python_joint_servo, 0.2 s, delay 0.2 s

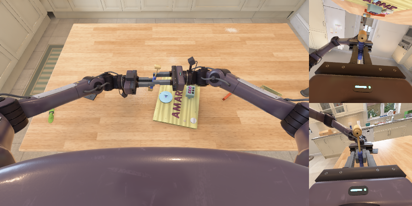R joints 45 42 -71 81 -24 49 45, 504 -6 193, 0 100 -2, 100 0 -10, 33. L joints 50 41 -85 77 -6 56 54, 502 10 169, -2 -100 2, 99 -2 -10, 14. Torso joints 756. Base. Head 0 62. Camera 120 0 688, 47 0 -89, 0 -100 0
right.servo_j([0.792, 0.742, -1.235, 1.422, -0.420, 0.863, 0.789])
right.gripper.move(0.033)
left.servo_j([0.874, 0.723, -1.485, 1.339, -0.099, 0.983, 0.947])
left.gripper.move(0.014)
torso.move(0.756)
base.move(0.000, 0.000, 0.000)
head.move(-0.001, 1.082)

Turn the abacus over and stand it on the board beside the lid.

right.servo_j([0.792, 0.742, -1.235, 1.423, -0.420, 0.862, 0.789])
right.gripper.move(0.000)
left.servo_j([0.874, 0.723, -1.484, 1.339, -0.099, 0.983, 0.948])
left.gripper.move(0.000)
head.move(0.000, 1.080)
